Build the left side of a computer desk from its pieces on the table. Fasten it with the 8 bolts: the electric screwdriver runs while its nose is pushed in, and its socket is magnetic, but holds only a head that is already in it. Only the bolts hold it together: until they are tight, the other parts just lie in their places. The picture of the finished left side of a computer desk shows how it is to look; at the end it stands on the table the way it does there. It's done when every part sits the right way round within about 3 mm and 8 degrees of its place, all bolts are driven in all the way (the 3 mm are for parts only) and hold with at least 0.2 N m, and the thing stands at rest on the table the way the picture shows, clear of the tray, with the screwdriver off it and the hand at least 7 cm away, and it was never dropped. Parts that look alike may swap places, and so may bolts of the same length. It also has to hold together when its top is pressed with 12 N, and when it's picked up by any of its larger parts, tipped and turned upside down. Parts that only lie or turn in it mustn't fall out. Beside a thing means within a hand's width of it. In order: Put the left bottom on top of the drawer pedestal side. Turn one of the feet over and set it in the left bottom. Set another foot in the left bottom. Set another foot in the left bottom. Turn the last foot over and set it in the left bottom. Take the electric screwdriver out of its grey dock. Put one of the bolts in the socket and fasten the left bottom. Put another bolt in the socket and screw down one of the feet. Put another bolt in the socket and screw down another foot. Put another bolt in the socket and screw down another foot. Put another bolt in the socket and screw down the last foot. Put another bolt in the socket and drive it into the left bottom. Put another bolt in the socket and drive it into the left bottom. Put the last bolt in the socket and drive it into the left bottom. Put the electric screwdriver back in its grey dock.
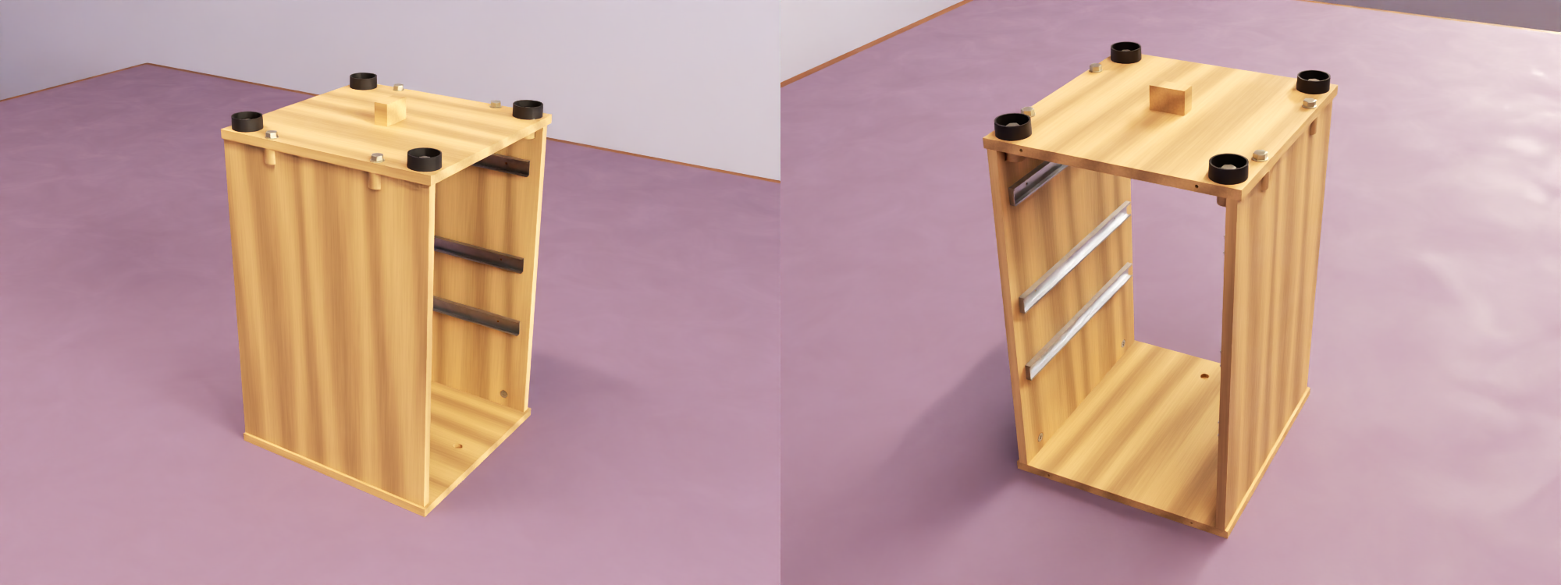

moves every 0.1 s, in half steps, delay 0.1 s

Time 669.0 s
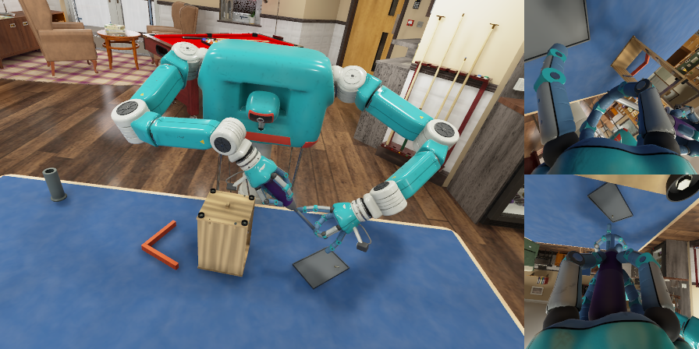C533 R528616399571570492555453569025t500480623i518500623m500519622r481500623e425588434 L553641397427568506479487403000t500505611i576500621m500495611r424500622e640585445

R501496502558558496500i471499482m499473483r530499481
R500496503532532497500i471499482m499473483r530499481
R501496502503504500500i471499482m499473483r530499481
R501496502472474502500i471499482m499473483r530499481
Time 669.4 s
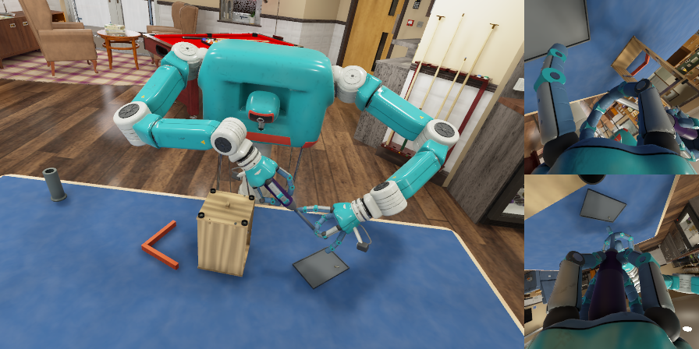C533 R528616399570571492570435530025t500480623i518500623m500519622r481500623e426590434 L553642397427568506479487403000t500505611i576500621m500495611r425500622e640585445

R501496502453454504500i471499482m499473483r530499481
R500496503452452505500i471499482m499473483r530499481 L498496501
R500496503461460503500i471499482m499473483r530499481
R502496503478478501500i471499482m499473483r530499481
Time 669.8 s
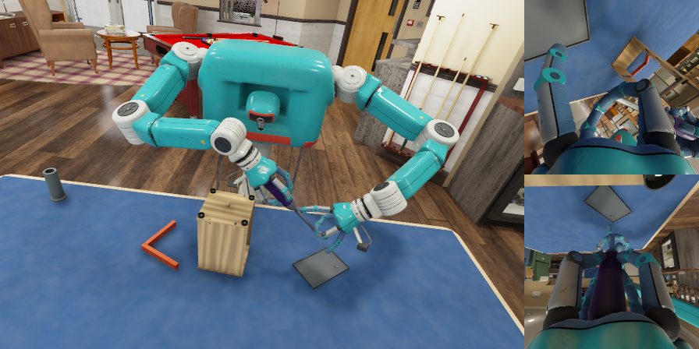C533 R528616399571570492555453569025t500480623i518500623m500519622r481500623e425589434 L553642397427568506479487403000t500505611i576500621m500495611r425500622e640585445

R501496502i471499481m499473483r530499481
Ri471499482m499473483r530499481
R501496502500500500500i471499482m499473483r530499481
Ri471499482m499473483r530499481e515540511
Ri471499482m499473483r530499481
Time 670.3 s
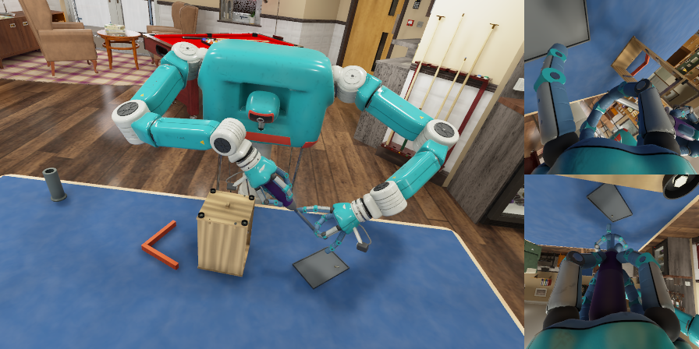C533 R528616399571570492553455572025t500480623i518500623m500519622r481500623e425589434 L553642397427568506479487403000t500505611i576500621m500495611r425500622e640585445

Ri471499482m499473483r530499481
Ri471499481m499473483r530499481
Ri471499482m499473483r530499481 Lm500506495r499500499
Ri471499482m499473483r530499481 Lt500497498i502500499m500505496r498500499
Ri471499482m499473483r530499481 Li504500499r496500498
Ri471499482m499473483r530499481 L500496503i505500498r495500498
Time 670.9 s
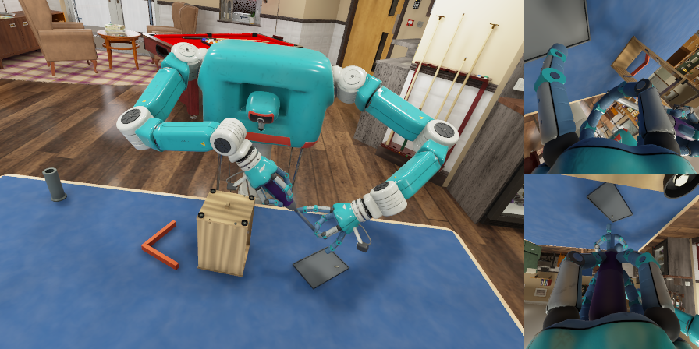C533 R528616399571570492553455572025t500480623i518500623m500519622r481500623e427594436 L553642397427568506479487403000t500505611i576500621m500495611r424500621e640585445

Ri471499482m499473483r530499481 L501498502i505500498m500504497r495500497
Ri471499482m499473483r530499481 L504500502i504500498r496500498
R500494503i471499482m499473483r530499481 L506502501t500498498i504500498r496500498
Ri471499481m499473483r530499481 L508506501i503500498r496500498
Ri471499481m499473483r530499481 L514510502i503500498r497500498
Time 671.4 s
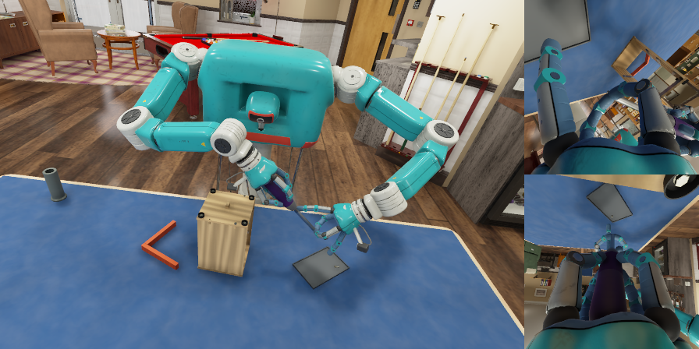C533 R528616399571570492553455572025t500480623i518500623m500519622r481500623e427594436 L554642397427568506479487403000t500506611i583500618m500495611r417500618e640585445

Ri471499482m499473483r530499481 L518514502
Ri471499482m499473483r530499481 L517512500
Ri471499482m499473483r530499481 L513510501i501500499r499500499
Ri471499481m499473483r530499481 L510506500
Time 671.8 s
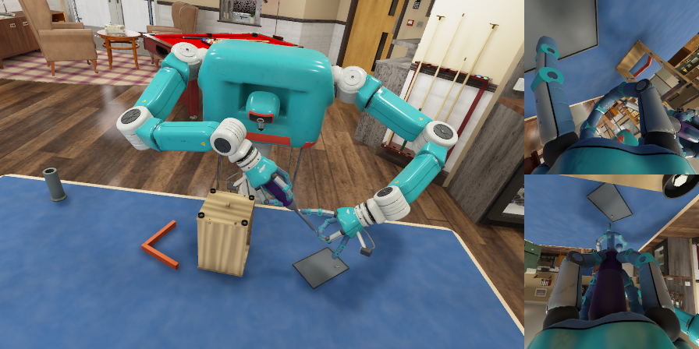C533 R528616399571570492553455572025t500480623i518500623m500519622r481500623e427594436 L557646397427568507479487403000t500505611i585500617m500496610r415500617e641587446

Ri471499481m499473483r530499481
Ri471498482m499473483r530498481 L501496502
Ri471498482m499473483r530498481
Ri471498481m499473483r530498481
Ri471498481m499473483r530498481
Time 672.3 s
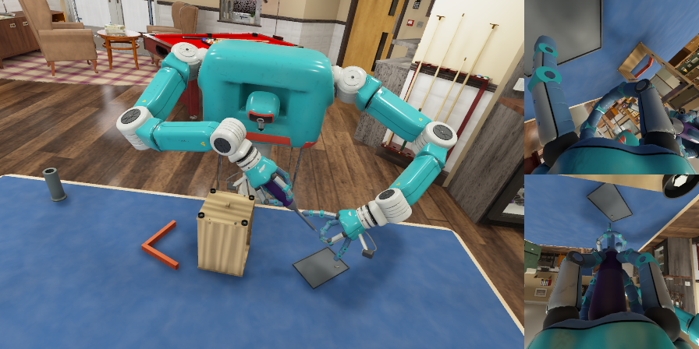C533 R528616399571570492553455572025t500480623i518500623m500519622r481500623e427594436 L558647397427568507479487403000t500505611i586500616m500496610r414500616e641587447

Ri471498481m499473483r530498481
Ri471498482m499473483r530498481
Ri471498482m499473483r530498481
Ri471498481m499473483r530498481
Ri471498481m499473483r530498481
Ri471498481m499473483r530498481
Ri471498482m499473483r530498481
Ri471498482m499473483r530498481
Ri471498481m499473483r530498481
Ri471498481m499473483r530498481
Ri471498481m499473483r530498481
Ri471498481m499473483r530498481
Ri471498481m499473483r530498481
Ri471498481m499473483r530498481
Ri471498481m499473483r530498481
Ri471498481m499473483r530498481
Ri471498481m499473483r530498481
Ri471498481m499473483r530498481
Ri471498481m499473483r530498481
Ri471498481m499473483r530498481
Ri471498481m499473483r530498481
Ri471498481m499473483r530498481
Ri471498481m499473483r530498481
Ri471498481m499473483r530498481
